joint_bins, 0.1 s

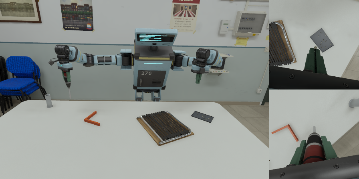R joints 117 75 -60 65 -103 115 23, 444 -661 284, 0 1 -100, -59 -80 0, 37. L joints 122 60 -70 115 -79 110 -123, 438 299 276, 0 0 -100, 0 100 0, 2. Torso joints 385. Base. Camera 1517 -204 654, -92 3 -38, 2 100 2

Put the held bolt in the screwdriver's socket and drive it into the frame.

128 128 128 128 128 128 128 62 128 128 128 128 128 128 128 0 128 135 141 128
